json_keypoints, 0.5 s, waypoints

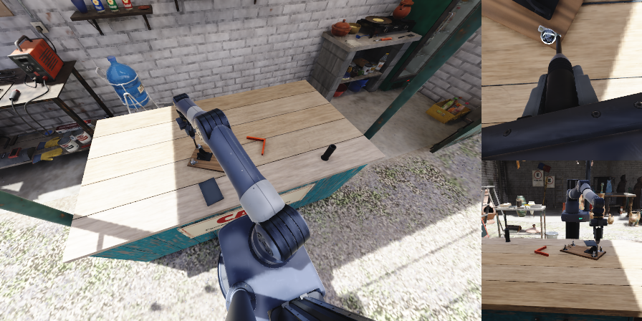R 743 200 921, 15 5 -99, -26 96 0, 32. Base. Camera 9 132 1604, 54 -18 -82, -31 -95 0
{"arm": {"points": [725.0, 194.3, 1039.5, 750.2, 174.5, 920.9, 736.4, 224.9, 921.1]}, "base": [0.0, 0.0, 0.000]}

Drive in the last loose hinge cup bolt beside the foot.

{"arm": {"points": [720.4, 201.8, 1040.2, 743.3, 193.4, 922.2, 738.0, 212.8, 921.6]}, "base": [0.0, -0.1, 0.000]}
